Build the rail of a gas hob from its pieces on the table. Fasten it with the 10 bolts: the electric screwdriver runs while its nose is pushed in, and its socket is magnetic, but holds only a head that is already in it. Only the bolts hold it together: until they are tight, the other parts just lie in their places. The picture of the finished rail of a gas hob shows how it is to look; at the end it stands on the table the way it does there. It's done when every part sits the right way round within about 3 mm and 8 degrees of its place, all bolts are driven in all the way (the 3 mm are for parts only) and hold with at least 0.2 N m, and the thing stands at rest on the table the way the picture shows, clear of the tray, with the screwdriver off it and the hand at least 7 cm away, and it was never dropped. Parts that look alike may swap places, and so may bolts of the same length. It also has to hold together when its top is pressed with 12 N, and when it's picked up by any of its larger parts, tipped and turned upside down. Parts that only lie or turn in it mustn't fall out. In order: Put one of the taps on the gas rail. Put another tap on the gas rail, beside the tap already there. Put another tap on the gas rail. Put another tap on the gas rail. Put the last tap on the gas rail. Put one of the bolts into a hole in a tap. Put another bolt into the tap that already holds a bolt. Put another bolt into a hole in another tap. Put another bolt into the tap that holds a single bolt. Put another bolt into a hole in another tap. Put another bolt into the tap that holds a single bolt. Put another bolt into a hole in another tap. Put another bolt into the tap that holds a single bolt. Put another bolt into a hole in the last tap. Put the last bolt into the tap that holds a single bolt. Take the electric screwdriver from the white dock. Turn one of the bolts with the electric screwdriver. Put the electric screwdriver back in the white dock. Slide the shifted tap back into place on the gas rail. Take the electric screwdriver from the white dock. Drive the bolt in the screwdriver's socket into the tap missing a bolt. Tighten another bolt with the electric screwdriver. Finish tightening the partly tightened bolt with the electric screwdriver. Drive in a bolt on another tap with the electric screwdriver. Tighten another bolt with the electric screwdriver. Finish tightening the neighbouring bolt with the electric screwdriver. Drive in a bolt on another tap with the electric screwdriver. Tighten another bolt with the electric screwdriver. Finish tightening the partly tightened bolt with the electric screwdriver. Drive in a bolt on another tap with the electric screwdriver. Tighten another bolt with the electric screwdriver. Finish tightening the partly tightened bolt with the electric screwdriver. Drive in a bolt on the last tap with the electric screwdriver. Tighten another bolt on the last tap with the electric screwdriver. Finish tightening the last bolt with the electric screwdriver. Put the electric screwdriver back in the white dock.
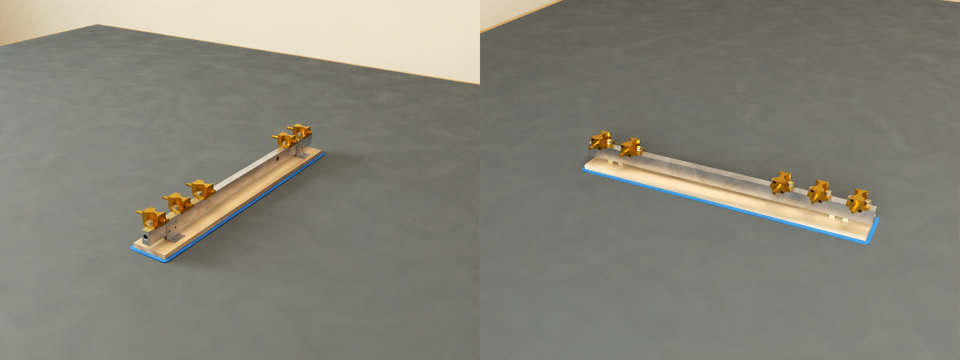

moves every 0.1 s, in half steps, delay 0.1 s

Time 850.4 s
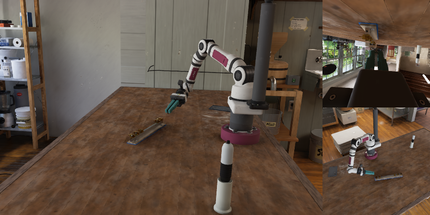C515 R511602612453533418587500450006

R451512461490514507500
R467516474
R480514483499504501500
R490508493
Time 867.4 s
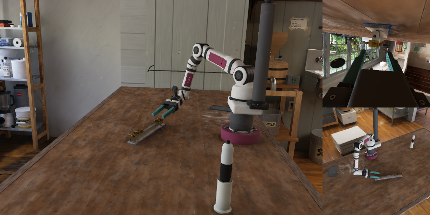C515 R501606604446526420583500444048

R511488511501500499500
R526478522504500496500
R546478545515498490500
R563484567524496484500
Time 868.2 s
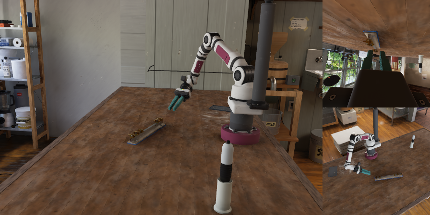C515 R520601625455553429585501447016

R576510588538492476500
R576512591539492477500
R575512592538492478500
R576510594538494478500
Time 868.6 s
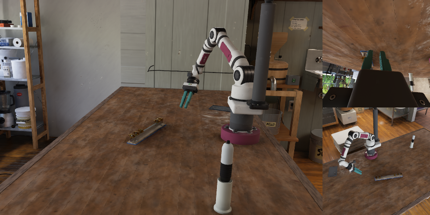C515 R536603643469577444587500451016

R577510592537494480500
R579510591535494481500
R579514591534494483500
R579516591534494483500
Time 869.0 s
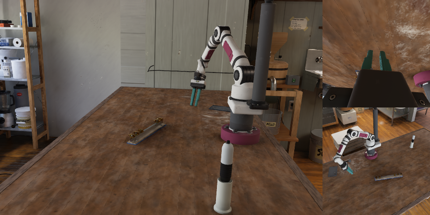C515 R553605662482591464589500455016

R580516590532494484500
R580514587531494486500
R583516581528496486500
R584518580527496487500
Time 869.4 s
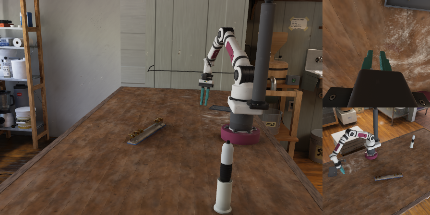C515 R569608679492598483591500459016

R580518575524496490500
R574518567520496491500
R564518554515498493500
R551518545
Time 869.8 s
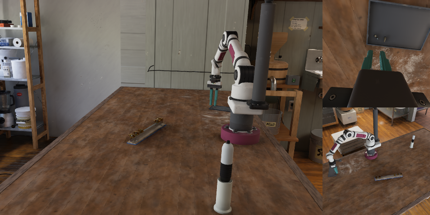C515 R585612694499600497592500461016

R534518531506500497500
R520516520
R509510511
R503504506
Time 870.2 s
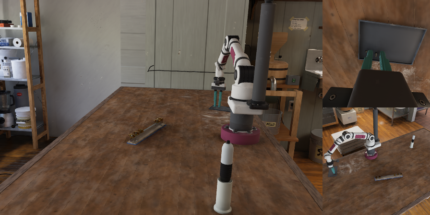C515 R592615699500600500592500461016

hold
hold
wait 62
R500502500500500500496
R500506500
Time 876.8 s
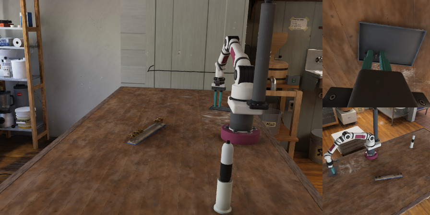C515 R592615699500600500592500461016

R500510500
R499510501500500500506
R500508503
R501506501
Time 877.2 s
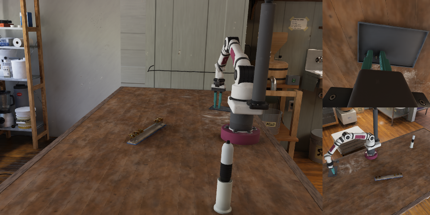C515 R592617700500600500592500461012

hold
R500502500
R500502500500500500494
hold
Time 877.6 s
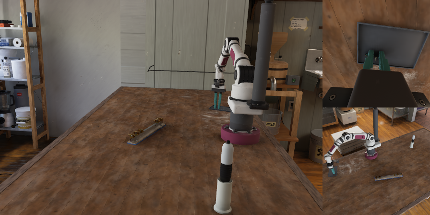C515 R592618700500600500592500461012

hold
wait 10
R500500500
R506496503
R511494506
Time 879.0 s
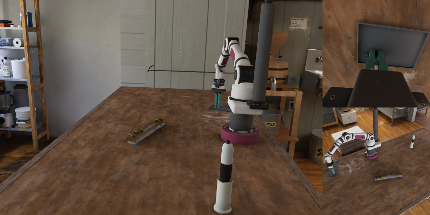C515 R592618700500600500592500461006

R511498506
R507504504
R504504501
hold
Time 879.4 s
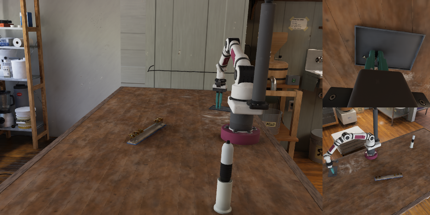C515 R594618701500600500592500461006

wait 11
R500500500500500500506
hold
hold
hold
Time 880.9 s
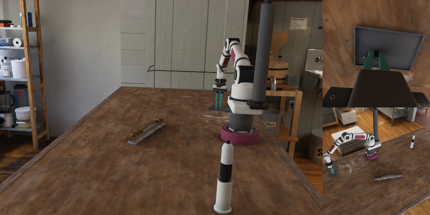C515 R594618701500600500592500461012

hold
R499494501
R497488500500492500504
R497484497501474499500
R499484496501454499500
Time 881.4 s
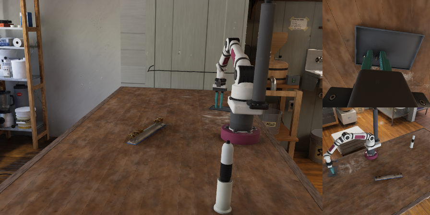C515 R594617701500600500593500462016

R499486499500438500500
R499492496499430499500
R499494496499428499500
R499496496500428500500
